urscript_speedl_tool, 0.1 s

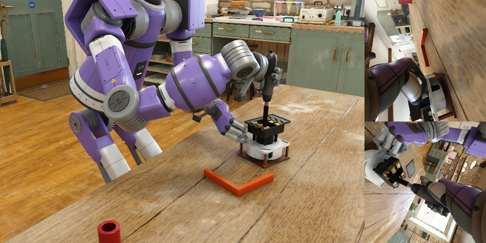R 282 258 963, 93 34 16, -21 11 97, 0, tips 64 96 79, 21 34 79, 5 30 66, -11 29 67. L 199 439 1002, 86 48 -15, 17 1 99, 0, tips 16 -41 105, 19 -50 107, 6 -45 63, -10 -43 55. Base. Camera 1254, 0 36 93, 100 0 0

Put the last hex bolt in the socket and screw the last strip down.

speedl(in_tool([0.011, -0.001, 0.004, 0.00, 0.00, 0.00]), a=5) # right
rq_move(255) # right
set_thumb([0.000, 0.000, 0.000]) # right
set_index([0.000, 0.000, 0.000]) # right
set_middle([0.000, 0.000, 0.000]) # right
set_ring([0.000, 0.000, 0.000]) # right
speedl(in_tool([0.000, 0.000, 0.000, 0.00, 0.00, 0.00]), a=5) # left
rq_move(255) # left
set_thumb([0.000, 0.000, 0.000]) # left
set_index([0.000, 0.000, 0.000]) # left
set_middle([0.000, 0.000, 0.000]) # left
set_ring([0.000, 0.000, 0.000]) # left
set_base([0.000, 0.000, 0.00])
